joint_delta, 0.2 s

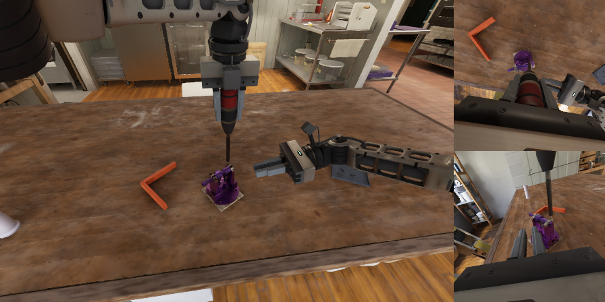R joints 61 59 -83 89 -18 56 -103, 442 -138 129, 0 98 -21, 100 0 -1, 12. L joints 117 -9 -114 50 -52 87 53, 501 -64 264, 1 0 -100, 0 -100 0, 37. Torso joints 353. Base. Camera 124 -11 476, 75 -10 -65, -13 -99 0

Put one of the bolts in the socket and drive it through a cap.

R500500500501500500500500 L500500500501500499501463 B500500500
